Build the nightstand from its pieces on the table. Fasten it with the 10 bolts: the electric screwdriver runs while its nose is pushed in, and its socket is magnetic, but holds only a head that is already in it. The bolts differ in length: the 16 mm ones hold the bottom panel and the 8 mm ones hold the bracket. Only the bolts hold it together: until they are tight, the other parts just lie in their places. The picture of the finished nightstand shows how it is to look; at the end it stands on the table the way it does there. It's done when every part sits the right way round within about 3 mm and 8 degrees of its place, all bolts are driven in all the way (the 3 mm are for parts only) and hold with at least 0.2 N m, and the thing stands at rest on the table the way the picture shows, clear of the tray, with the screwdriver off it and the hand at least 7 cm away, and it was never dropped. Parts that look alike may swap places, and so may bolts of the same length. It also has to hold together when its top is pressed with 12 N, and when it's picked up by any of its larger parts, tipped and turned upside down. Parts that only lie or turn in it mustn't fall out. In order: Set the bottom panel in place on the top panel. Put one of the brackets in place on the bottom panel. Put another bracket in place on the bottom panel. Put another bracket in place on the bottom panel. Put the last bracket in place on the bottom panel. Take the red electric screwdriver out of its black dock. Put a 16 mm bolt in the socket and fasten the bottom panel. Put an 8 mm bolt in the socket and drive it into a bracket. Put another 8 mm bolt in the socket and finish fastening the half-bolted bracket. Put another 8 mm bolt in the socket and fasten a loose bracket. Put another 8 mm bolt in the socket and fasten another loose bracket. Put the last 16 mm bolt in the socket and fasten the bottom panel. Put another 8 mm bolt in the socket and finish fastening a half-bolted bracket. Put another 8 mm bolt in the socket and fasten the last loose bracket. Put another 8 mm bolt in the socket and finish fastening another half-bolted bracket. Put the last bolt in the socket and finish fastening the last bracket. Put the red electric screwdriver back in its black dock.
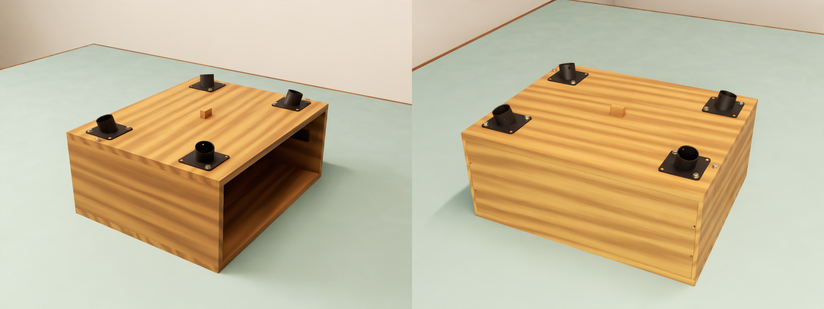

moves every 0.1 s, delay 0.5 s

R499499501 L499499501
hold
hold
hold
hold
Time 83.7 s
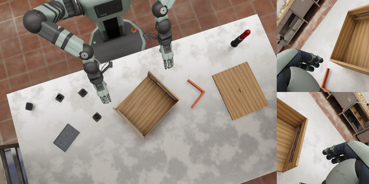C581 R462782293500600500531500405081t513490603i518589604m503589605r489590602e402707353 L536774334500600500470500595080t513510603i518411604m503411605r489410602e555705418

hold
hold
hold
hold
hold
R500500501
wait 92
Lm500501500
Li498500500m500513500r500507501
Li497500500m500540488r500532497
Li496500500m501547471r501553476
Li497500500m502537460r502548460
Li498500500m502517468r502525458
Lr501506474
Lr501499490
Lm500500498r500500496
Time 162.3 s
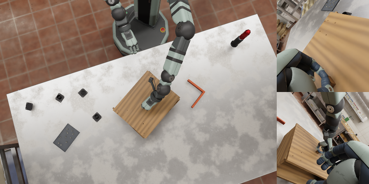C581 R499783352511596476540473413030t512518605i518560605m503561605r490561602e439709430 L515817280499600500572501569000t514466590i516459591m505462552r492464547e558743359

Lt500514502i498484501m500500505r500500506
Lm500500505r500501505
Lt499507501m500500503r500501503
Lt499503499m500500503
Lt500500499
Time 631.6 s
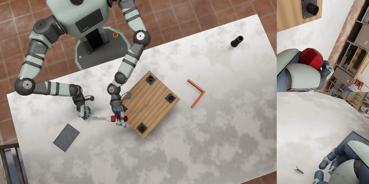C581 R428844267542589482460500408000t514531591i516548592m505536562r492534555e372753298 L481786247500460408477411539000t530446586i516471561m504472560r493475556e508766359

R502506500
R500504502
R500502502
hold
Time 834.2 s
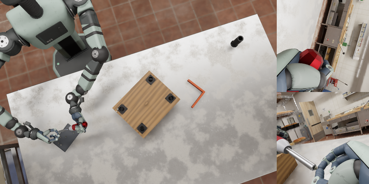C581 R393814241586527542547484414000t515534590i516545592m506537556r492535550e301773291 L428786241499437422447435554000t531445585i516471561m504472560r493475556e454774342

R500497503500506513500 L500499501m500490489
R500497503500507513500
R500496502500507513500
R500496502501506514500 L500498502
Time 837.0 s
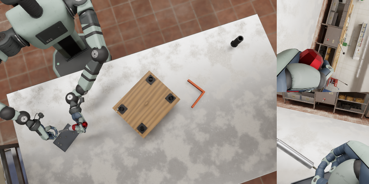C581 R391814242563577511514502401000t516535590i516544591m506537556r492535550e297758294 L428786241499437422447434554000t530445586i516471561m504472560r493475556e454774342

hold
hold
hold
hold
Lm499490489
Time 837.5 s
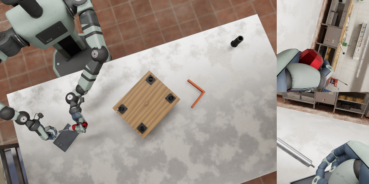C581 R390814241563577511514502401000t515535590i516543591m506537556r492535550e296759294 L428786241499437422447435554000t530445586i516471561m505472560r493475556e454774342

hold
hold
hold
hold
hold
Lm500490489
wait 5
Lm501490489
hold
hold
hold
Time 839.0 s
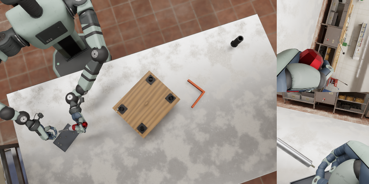C581 R390814241563577511514502401000t515535590i516543591m506537556r492535550e296759294 L428786241499437422447435554000t530445586i516471561m504472560r493475556e454774342

Lt498493495
hold
Lm500490489
hold
hold
hold
hold
Lm499490489
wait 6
Lm500490489
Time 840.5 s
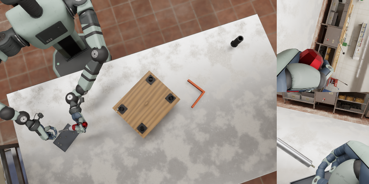C581 R390814241563577511514502401000t515535590i516543591m506537556r492535550e296759294 L428786241499437422447435554000t531445585i516471561m504472560r493475556e454774342

hold
hold
hold
hold
Lm501490489
Lr499490486
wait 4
Lm500490489r499490487
hold
hold
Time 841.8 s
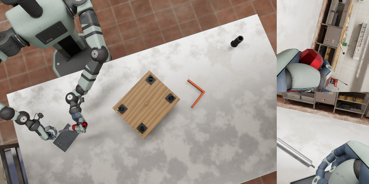C581 R390814241563577511514502401000t515535590i516543591m506537556r492535550e296759294 L428786241499437422447435554000t531445585i516471561m505472560r492475556e454774342

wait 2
Lm499490489
hold
R499498501
R497497501t500499499i500501500m500500502r500500502 L501497502
R495496500t500497500i500504501m499501503r500499505 L503492503500500499500
R494495500t500496501i499505501m499499505 L505485503500500497500
R495495500t500497501r500499504 L508475504501501494500i501492484m500490489
R496497501m500499503r500500502 L510464505502501491500
R498497501 L513458506502502489500
R499498502m500500501 L515457507502502487500
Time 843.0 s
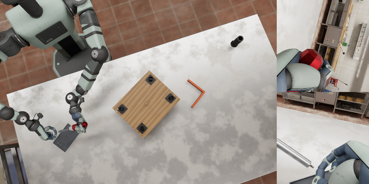C581 R389814241563577511514502401000t515535590i516543591m506537556r492535550e296759295 L428786241499437422447435554000t531445585i516471561m504472560r492475556e454774342

R503498503499499501500 L522462511503503483500
R509498505498498502500 L530472515503503480500r500490487
R520497509497497503500 L539482519504503478500
R530496513496495505500 L545490521504504476500m501490489
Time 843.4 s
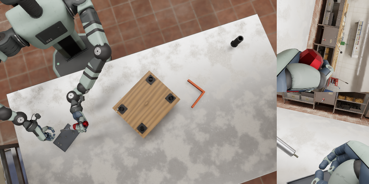C581 R387813241563577511514502401000t515531591i515548592m505536561r492533555e294759296 L431779241494438422443438554000t531445585i516471561m504472560r492475556e460767343

R538494517494493507500 L549495523504504474500
R544494519493492509500 L549497524504504473500
R547494520492492509500 L547499523504504474500
R547494520492492509500 L545502521504504476500
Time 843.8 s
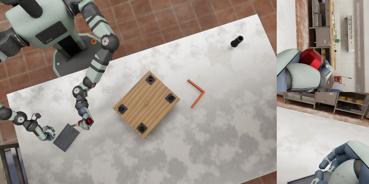C581 R388812241561578510516501401000t515531591i515548592m505536562r492534556e295758295 L440762245475445420430453554000t530445585i516471561m504472560r492475556e471754351

R547493520492492509500 L539507519504503479500m500490489
R549493520492492509500 L532513516503502483500
R548493520493492509500e559486498 L522518511502502488500i502492484
R548494520493492509500 L512520506501501492500r499490488
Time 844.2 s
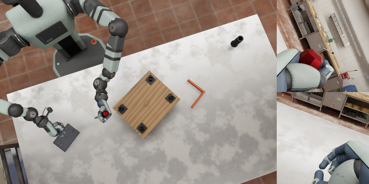C581 R404811247552585510525495403000t515531591i515548592m505536562r492534556e308752288 L459760254453464419420479556000t530445585i516471561m505472560r493475556e482741364

R547494520492492509500 L504518503
R546493520492492509500 L500513501
R546494520492492509500 L498509501
R546494519492492509500e555499520 L498505501m499490489
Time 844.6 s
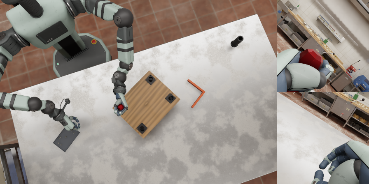C581 R424809255539592505538489408000t515531591i515548592m505536562r492534556e330744283 L476764261441485420419501559000t530445585i516471561m505472560r493475556e487738372

R544494519493492508500 L499503501501500499500
R539495517494493507500
R530496513495495506500
R519497509496497504500
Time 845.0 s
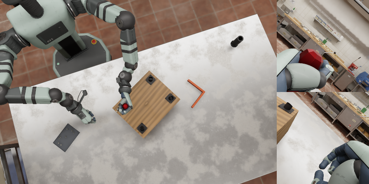C581 R444807263526597499550485415000t515531591i515548592m505536562r492534556e355738286 L480773263440490421420506560000t531445585i516471561m505472560r493475556e488743371

R509498505 Lm500490489
R502498501499499500500
R499499500
hold
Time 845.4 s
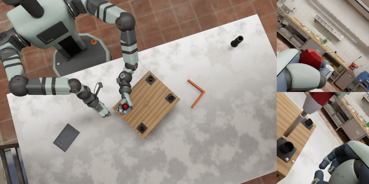C581 R463805270514599491562484423000t515531591i515548592m505536562r492534556e376737296 L480775263440490421420506560000t531445585i516471561m504472560r493475556e488745371

hold
hold
Lr498490488
R498499501
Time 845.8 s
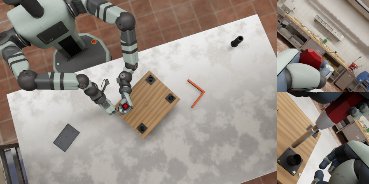C581 R469804272511599488564484425000t515531591i515548592m505536562r492534556e383737300 L480775263440490421420506560000t531445585i516471561m504472560r493475556e488745371

hold
hold
hold
Lr499490487
hold
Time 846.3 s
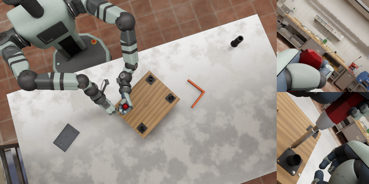C581 R469804272511599488565484426000t515531591i515548592m505536562r492534556e383737300 L480775263440490421420506560000t531445585i516471561m504472560r492475556e488745371

hold
Lr500490488
Lm501490489
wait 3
Lm500490489
hold
hold
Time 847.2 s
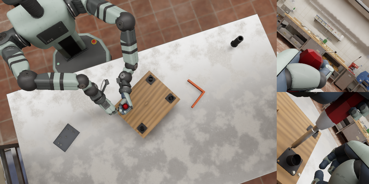C581 R469804272511599488565484426000t515531591i515548592m505536562r492534556e383737300 L480775263440490421420506560000t531445585i516471561m505472560r493475556e488745371

hold
hold
Lm499490489
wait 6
Lr499490487
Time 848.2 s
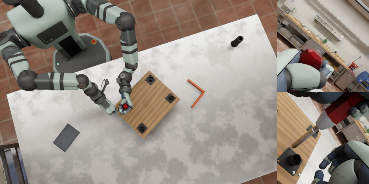C581 R469804272511599488565484426000t515531591i515548592m505536562r492534556e383737300 L480775263440490421420506560000t531445585i516471561m504472560r493475556e488745371

hold
hold
hold
hold
Lm500490490
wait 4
Lm501490489
hold
hold
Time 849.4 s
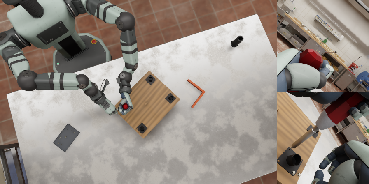C581 R469804272511599488565484426000t515531591i515548592m505536562r492534556e383737300 L480775263440490421420506560000t531445585i516471561m504472560r493475556e488745371

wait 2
Lm500490489
L498499502
hold
L498500502
L497501501m499490489
L498503501
L498502501
L499502501
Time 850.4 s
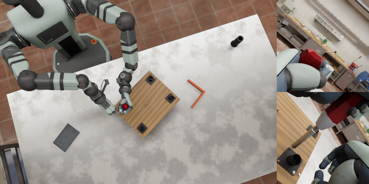C581 R469804272511599488565484426000t515531591i515548592m505536562r492534556e383737300 L479775263440490421420506560000t531445585i516471561m505472560r493475556e488745371

hold
hold
L498499501
hold
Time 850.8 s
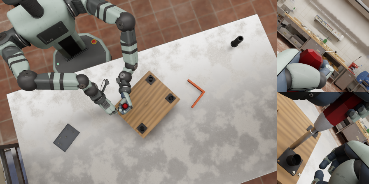C581 R469804272511599488565484426000t515531591i515548592m505536562r492534556e383737300 L479776263440490421420506560000t531445585i516471561m504472560r493475556e488745371

hold
hold
hold
Lm500490489
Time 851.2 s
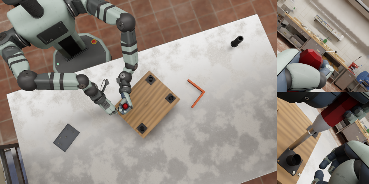C581 R469804272511599488565484426000t515531591i515548592m505536562r492534556e383737300 L479777263440490421420506560000t531445585i516471561m504472560r493475556e488746370

hold
hold
L499499500
hold
L498500501
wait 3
Lm501490489r498490487
hold
hold
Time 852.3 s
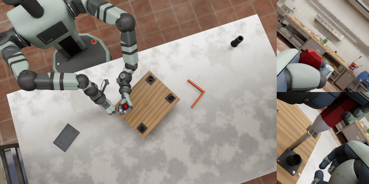C581 R469804272511599488565484426000t515531591i515548592m505536562r492534556e383737300 L479777263440490421420506560000t531445585i516471561m504472560r493475556e488746370

hold
Li501492484
L498501501r499490488
L498503501m500490489
L499506501
L499506500r500490487
L499505500m499490489
L499505500
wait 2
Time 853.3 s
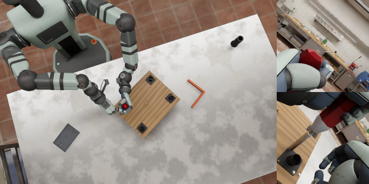C581 R469804272511599488565483426000t515531591i515548592m505536562r492534556e383737300 L479777263440490421420506560000t531445585i516471561m505472560r492475556e488747370

hold
hold
hold
L499505501
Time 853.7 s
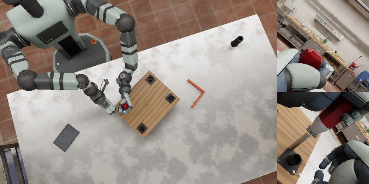C581 R469804272511599488565483426000t515531591i515548592m505536562r492534556e383737300 L479778263440490421420506560000t531445585i516471561m505472560r493475556e488747370

hold
hold
Lr499490487
L499505501
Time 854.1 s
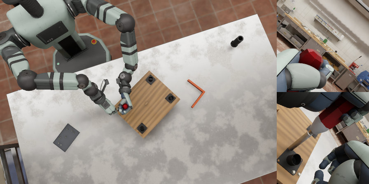C581 R469804272511599488565483426000t515531591i515548592m505536562r492534556e383738300 L479778263440491421420506560000t531445585i516471561m504472560r493475556e488747370

hold
Li502492484
L500505501
L500506501
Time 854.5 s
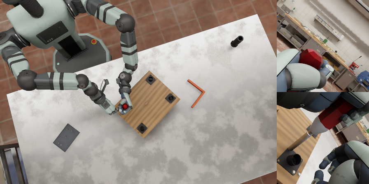C581 R469804272511599488565483426000t515531591i515548592m505536562r492534556e383738300 L479778263440491421420506560000t531445585i516471561m504472560r493475556e488747370

hold
L499505501
Lm500490490
hold
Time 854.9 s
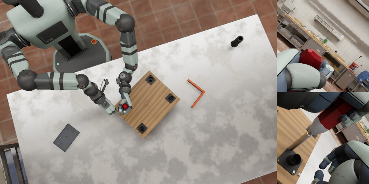C581 R469804272511599488565483426000t515531591i515548592m505536562r492534556e383737300 L479779263440491421420506560000t531445585i516471561m504472560r493475556e488747370

L499506501
hold
Lm500490489
Lt498493496
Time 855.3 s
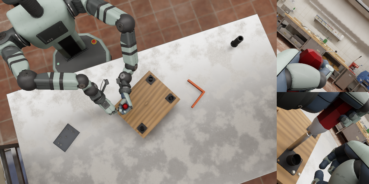C581 R469804272511599488565483426000t515531591i515548592m505536562r492534556e383737300 L479779263440490421420506560000t531445585i516471561m504472560r493475556e488748370

Lr498490487
L500506501
hold
R498500499 Lr499490487
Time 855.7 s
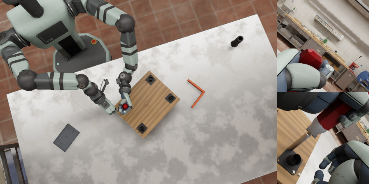C581 R469804272511599488565483426000t515531591i515548592m505536562r492534556e383737300 L479779263440491421420507560000t531445585i516471561m505472560r493475556e488748369

R493502496501500500500
R486506493502499499500
R477511488504498498500 L499506500
R468514482506497498500
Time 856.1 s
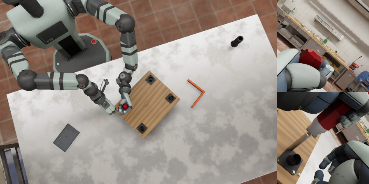C581 R469804272511599488565483426000t515531591i515548592m505536562r492534556e383738300 L479779263440491421420507560000t531445586i516471561m505472560r492475556e488748369

R461517478507496498500e457511472
R458519477507496497500
R457520476507496497500
R457520475508496497500
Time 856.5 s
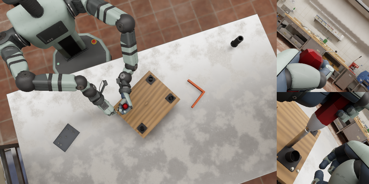C581 R466805271512599489565484426000t515531591i515548592m505536562r492534556e380738298 L479779263440490421420507560000t531445586i516471561m505472560r492475556e488748369

R457520475508496497500
R456520475508496497500
R457519475507496497500e462521494
R457520475507496497500 Li501492484r500490487
